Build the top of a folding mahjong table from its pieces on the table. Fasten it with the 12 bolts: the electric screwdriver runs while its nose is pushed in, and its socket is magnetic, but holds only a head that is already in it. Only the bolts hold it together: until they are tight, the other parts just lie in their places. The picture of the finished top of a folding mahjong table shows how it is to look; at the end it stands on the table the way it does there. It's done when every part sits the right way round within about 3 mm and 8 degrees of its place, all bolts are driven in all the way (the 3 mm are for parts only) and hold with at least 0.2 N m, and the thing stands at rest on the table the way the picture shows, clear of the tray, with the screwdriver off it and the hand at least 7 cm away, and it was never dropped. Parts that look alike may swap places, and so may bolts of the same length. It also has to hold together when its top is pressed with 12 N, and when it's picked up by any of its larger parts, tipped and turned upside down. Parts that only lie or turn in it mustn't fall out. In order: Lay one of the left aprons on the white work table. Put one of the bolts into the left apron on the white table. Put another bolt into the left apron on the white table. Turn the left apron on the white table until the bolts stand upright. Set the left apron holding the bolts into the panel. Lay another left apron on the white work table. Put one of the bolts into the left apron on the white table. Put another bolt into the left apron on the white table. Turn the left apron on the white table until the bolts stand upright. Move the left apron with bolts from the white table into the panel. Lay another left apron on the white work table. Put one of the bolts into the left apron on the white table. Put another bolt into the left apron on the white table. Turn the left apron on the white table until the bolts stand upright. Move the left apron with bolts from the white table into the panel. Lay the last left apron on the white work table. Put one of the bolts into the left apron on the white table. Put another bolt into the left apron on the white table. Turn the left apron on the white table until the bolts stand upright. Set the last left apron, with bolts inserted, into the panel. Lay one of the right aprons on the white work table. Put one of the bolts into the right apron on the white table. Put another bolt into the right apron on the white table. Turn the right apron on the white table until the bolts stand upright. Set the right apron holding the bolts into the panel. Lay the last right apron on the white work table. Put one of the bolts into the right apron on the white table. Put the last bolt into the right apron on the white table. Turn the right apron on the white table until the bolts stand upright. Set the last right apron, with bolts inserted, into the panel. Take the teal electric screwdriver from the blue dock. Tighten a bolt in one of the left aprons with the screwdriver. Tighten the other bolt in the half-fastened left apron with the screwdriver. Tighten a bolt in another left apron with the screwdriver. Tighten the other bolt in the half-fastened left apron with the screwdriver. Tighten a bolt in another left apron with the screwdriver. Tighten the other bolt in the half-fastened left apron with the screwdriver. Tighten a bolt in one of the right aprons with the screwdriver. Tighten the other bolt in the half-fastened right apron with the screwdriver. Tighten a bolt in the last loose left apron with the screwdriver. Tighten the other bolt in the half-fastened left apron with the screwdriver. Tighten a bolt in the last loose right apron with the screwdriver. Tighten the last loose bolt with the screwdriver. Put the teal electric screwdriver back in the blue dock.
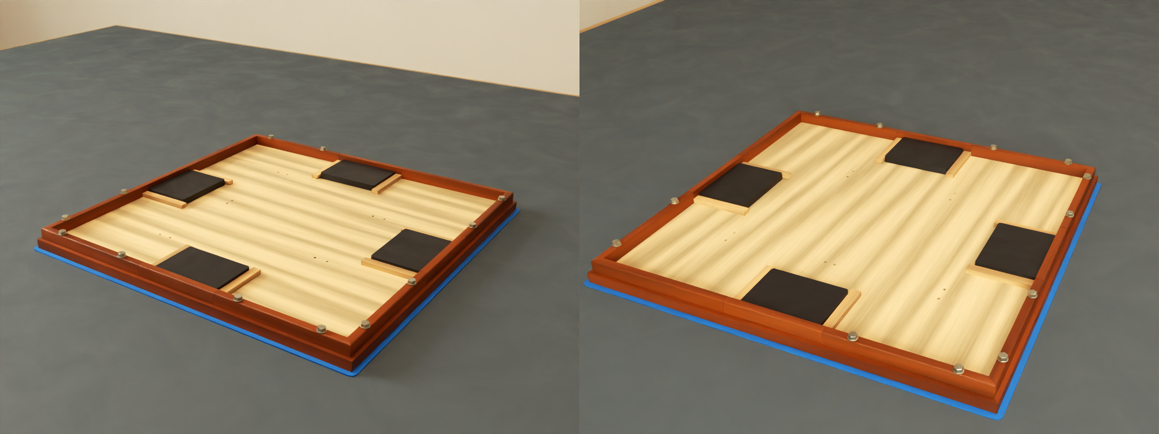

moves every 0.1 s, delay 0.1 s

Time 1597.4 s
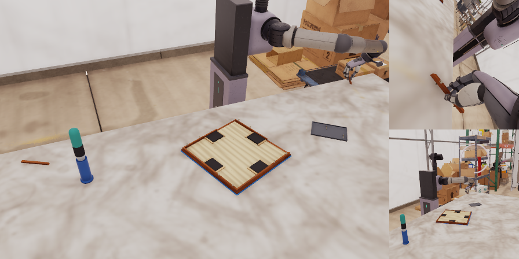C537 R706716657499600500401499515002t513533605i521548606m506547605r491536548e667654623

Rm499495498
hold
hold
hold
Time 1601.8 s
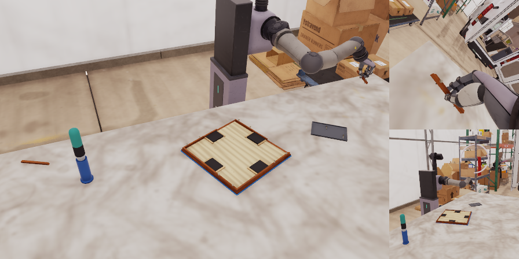C537 R708699629499600501600501506002t513533605i521548606m506547605r491536548e624658582

R501500491500532500500
R501499491500531500500
R500499491500531500500
R500499492499530500500
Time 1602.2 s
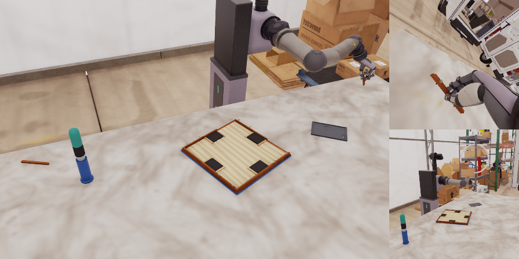C537 R709699625499600502595501468002t513533605i521548606m506547605r491536548e628656583

R500499492499530500500
R500499493499526500500e516497507
R500499494500522500500
R500499496500516500500
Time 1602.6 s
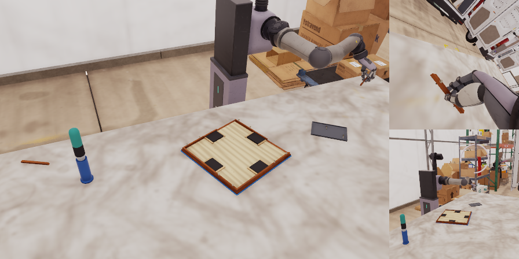C537 R709699622499600501578501437002t513533605i521548606m506547605r491536548e633653586

R500499497500511500500
hold
hold
hold
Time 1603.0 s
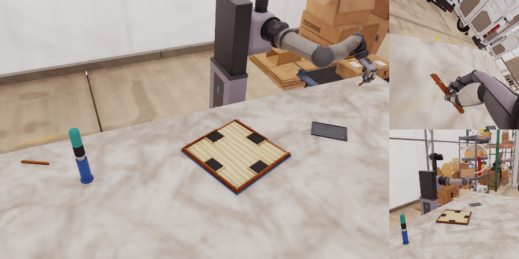C537 R709699621500600501567501426002t513533605i521548606m506547605r491536548e636653587

hold
hold
Rt500508497
R500499501500501500500
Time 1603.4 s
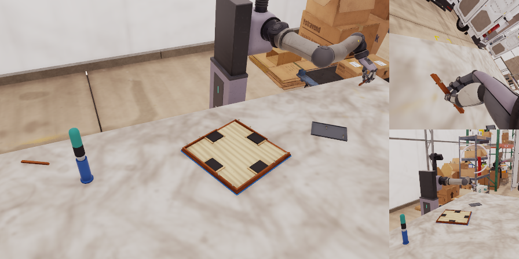C537 R709700621500600501567501426002t513533605i521548606m506547605r491536548e636653587

B499500500
B498500500
B496500500
B495500500
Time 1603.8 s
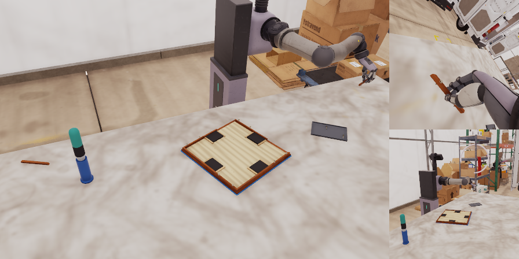C537 R709700621499600501566501425002t513533605i521547606m506547605r491536548e636653587

B494500500
Rt501508498 B493500500
B492500500
B491500500
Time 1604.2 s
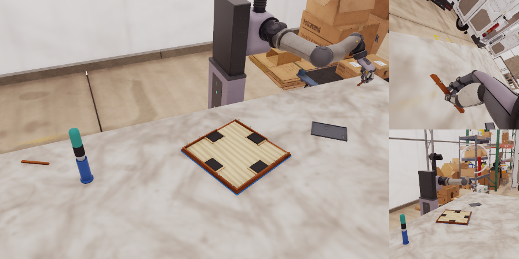C537 R706700620499600501566501425002t513533605i521547606m506547605r491536548e634653586

B490500500
R499499501 B490500500
B489500500
B489500500
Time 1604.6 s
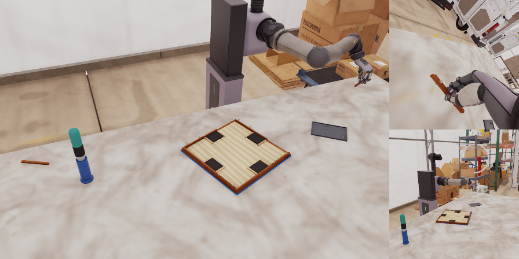C537 R702699618499600501566501425002t513533605i521547606m506547605r491536548e629653584

B489500500
B490500500
B490500500
B490500500
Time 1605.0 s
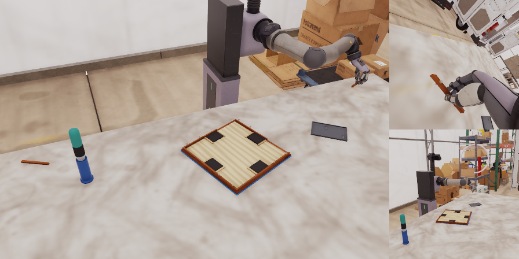C537 R698699617499600501566501425002t513533605i521547606m506547605r491536548e626653583

B490500500
B491500500
B492500500
B493500500
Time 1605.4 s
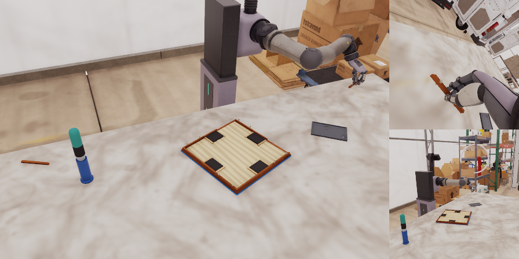C537 R694699615500600501566501425002t513533605i521547606m506547605r491536548e621653581

B494500500
Rt502509497 B495500500
B496500500
hold
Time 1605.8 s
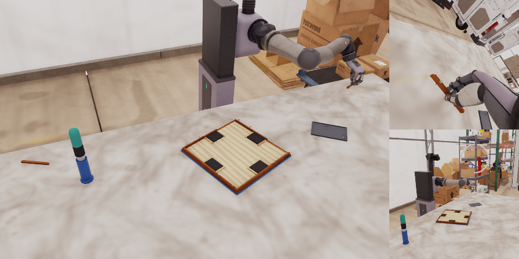C537 R692699614499600501566501425002t513533605i521547606m506547605r491536548e619653581

hold
Rt501508497 B499500500
B498500500
B497500500
